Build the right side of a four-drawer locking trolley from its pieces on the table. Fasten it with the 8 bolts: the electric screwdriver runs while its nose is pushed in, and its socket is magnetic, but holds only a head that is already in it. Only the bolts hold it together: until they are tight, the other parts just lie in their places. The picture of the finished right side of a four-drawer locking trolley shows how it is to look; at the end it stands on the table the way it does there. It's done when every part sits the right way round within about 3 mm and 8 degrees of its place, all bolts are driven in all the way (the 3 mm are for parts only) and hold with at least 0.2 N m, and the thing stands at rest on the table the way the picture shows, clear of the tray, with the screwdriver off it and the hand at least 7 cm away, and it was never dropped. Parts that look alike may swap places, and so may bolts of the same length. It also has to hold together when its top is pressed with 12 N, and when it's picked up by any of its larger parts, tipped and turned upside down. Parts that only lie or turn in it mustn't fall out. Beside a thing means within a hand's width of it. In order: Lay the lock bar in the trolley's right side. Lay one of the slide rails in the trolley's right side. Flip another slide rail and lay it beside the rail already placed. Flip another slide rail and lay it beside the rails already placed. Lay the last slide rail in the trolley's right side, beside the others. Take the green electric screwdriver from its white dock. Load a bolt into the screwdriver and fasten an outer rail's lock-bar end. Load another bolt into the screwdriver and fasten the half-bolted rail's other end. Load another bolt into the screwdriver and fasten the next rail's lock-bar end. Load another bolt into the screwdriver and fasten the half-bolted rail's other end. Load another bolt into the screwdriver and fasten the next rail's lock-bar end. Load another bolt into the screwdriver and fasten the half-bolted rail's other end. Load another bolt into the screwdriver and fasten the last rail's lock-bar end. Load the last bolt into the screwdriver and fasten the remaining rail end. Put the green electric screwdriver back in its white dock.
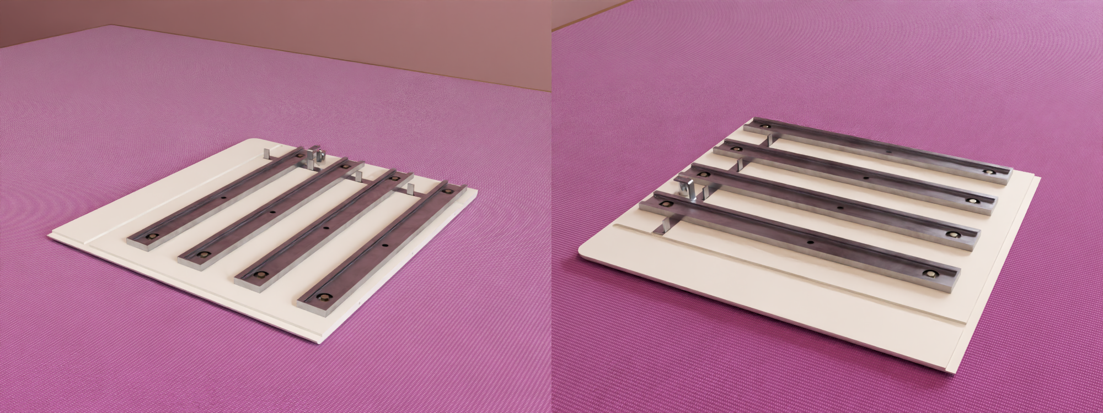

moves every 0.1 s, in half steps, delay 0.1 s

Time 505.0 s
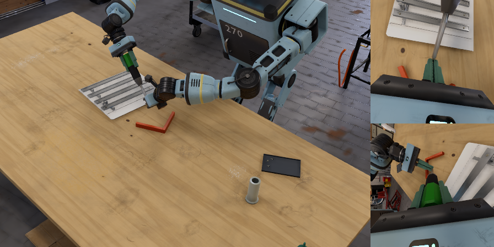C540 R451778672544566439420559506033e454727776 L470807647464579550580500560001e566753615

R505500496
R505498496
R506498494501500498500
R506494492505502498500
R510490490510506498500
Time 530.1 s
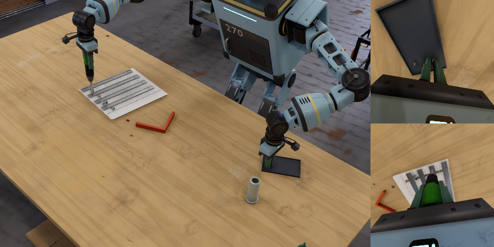C540 R402780680500600499441501581033e450717740 L590821572500600501434501425009e658734589

R502512501
hold
hold
hold
hold
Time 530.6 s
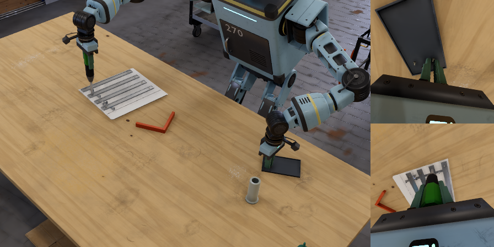C540 R402780680499600499441501581033e450717740 L590821572500600501434501425009e658734589

hold
R500510500501500498500
hold
hold
hold
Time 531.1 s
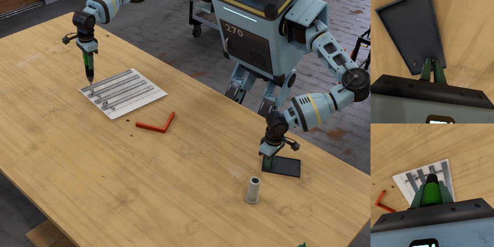C540 R402781680500600499441501581033e450717740 L590821572500600501434501425009e658734589

hold
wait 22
L500502500500500500491
hold
hold
hold
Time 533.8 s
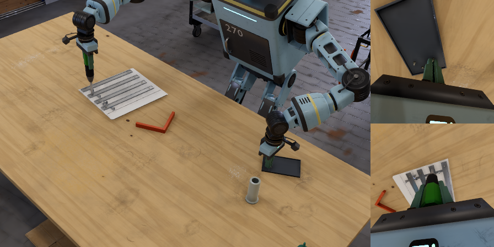C540 R402781680500600499441501581033e450717740 L590821572500600500434501425001e658734589

hold
R500506500 L500494500
R500500500 L500484500
R500494500 L497472501
R500492500 L495464502500502500500
R500492500 L482458508502514501500
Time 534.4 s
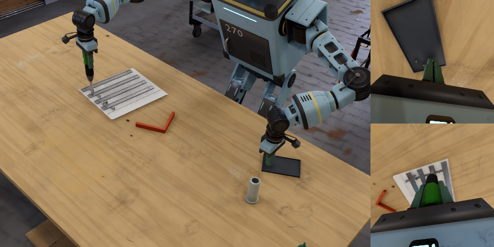C540 R402780680500600499441501581033e450716740 L590816572501600501434501425001e659732589

R500486500 L466458518505530503500
R500480500 L451464533506544506500
R500474500 L440468540507552508500
R502466501 L434474544508556511500
R504452500500498500500 L428478546508558511500
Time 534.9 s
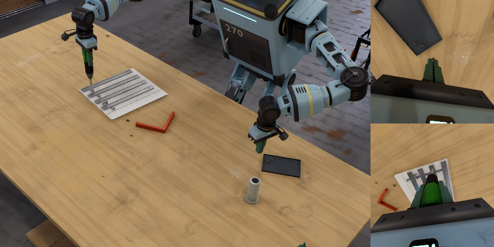C540 R402774680500600499441501581033e450714740 L576806580496600507410499457001e653732586

R521452500490492497500 L430484547505558512500
R537464499480484494500e498484555 L434492544504558514500e451506485
R548482503472480492500 L433498546506558514500
R557496503467476489500 L428500546503556515500
R562500503465474488500 L425500546502556517500
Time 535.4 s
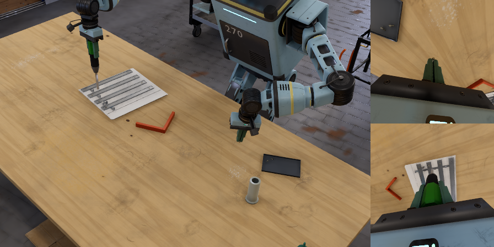C540 R411767680507598481430518569033e449713755 L557804592490598515401488510001e639735583

R563502502465472488500 L425502546502556517500
R563502502464472487500 L426504545501558519500
R564502503464472487500 L426506545501556519500e436512500
R564502503465474488500 L426506545500554521500
R564500503465474488500 L428504546498556521500
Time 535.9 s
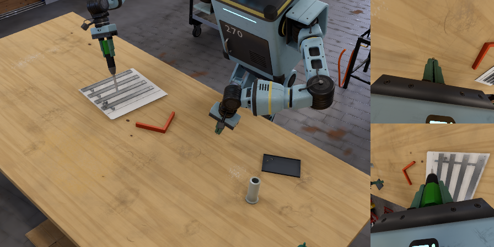C540 R428768680525586455420544540032e452719773 L537805605483596524423472558001e622739583

R564498503465472488500 L430504547498556521500
R562500503465474488500 L425502546497554523500
R552502500472478489500 L425502546498552526500
R543506496477484492500 L427504547498554526500
R533512486487490495500 L429504548495554527500
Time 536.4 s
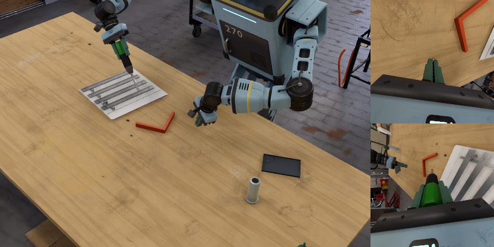C540 R443769680543568441419559508033e455723781 L517806617477592532469462587001e605744586

R521516477e496502486 L427504547495552527500
R513512480 L426504545494552528500
R506506489 L426504545494552528500
R504504497 L427506547491550529500
L425500546492550532500
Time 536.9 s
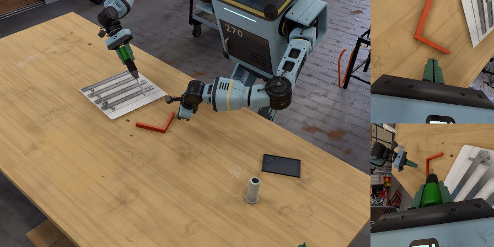C540 R447772676545567440420559506033e454724778 L497807630471587540523466591001e588749595

L428500546492550532500
R500498500 L431502545490548531500
L432502543489546533500
L433500541489544533500
L444500536491538529500
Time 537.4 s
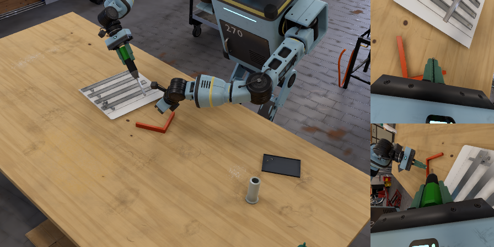C540 R446772676545567440420559506033e454724778 L478807642466581547568487572001e573752607

L456500531492530523500
L471502521494518515500
L481500515497512510500
L490500506
L496500503499502502500
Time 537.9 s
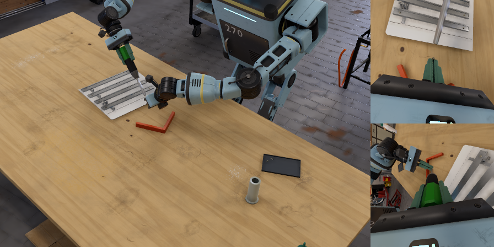C540 R446772676545567440420559506033e454724778 L470807647463578550580499560001e566753615

hold
hold
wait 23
R504502497
R510510494
R515516490
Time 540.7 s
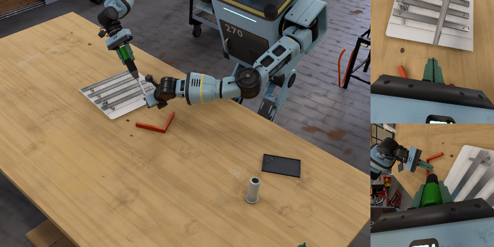C540 R447773676545567440420559506033e454724778 L470807647463579550580500560001e566752614

R516520488
R513518489
R511514492
R506508494 L500496500
R505506496
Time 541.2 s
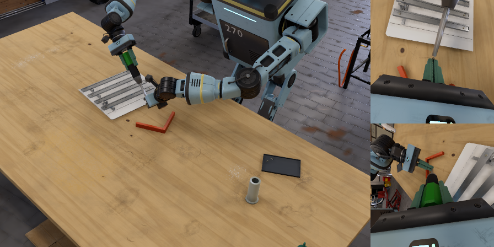C540 R450777673545567440420559506033e454726776 L470807647463579550580500560001e566752614

R504504497
R504502497 L500500500
R504502497
R505500496
R505498496
